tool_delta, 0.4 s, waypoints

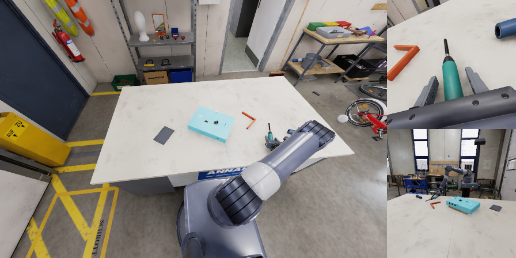R 581 825 514, 22 46 86, 97 1 -25, 58. Base. Head -6 54. Camera 843, 0 81 59, 100 0 0

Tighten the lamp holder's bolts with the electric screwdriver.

R499500500500500500448
